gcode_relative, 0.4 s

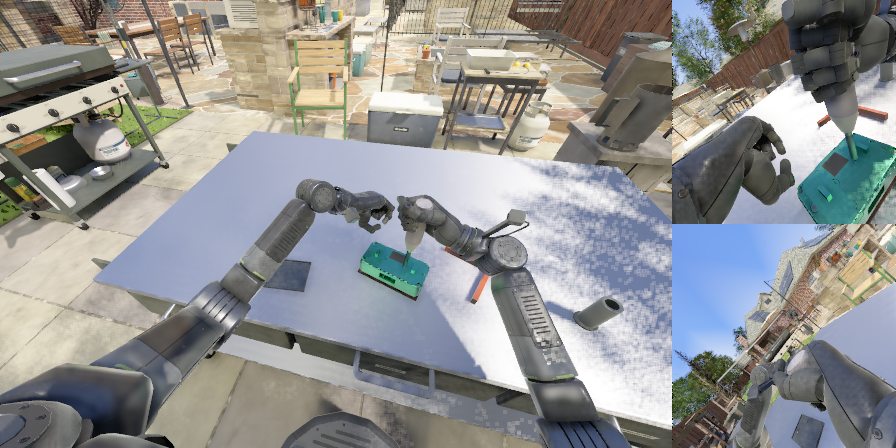R 495 2 252, -36 93 9, 93 34 15, 0, tips 37 65 102, 19 34 73, 5 33 73, -9 28 70, -21 27 69. L 587 19 119, 7 -40 -91, -73 61 -32, 0, tips 18 -36 107, 19 -59 108, 6 -44 74, -10 -40 66, -21 -39 60. Base. Head 14 41. Camera 104 20 597, 68 18 -71, 24 -97 -2

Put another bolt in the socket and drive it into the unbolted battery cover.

T1 G91 G1 X0.0 Y-0.4 Z0.3
T1 M100 (middle) 0.1 0.0 -1.0
T2 G91 G1 X0.3 Y0.1 Z-0.2 A0.0 B0.0 C0.0 S0.0
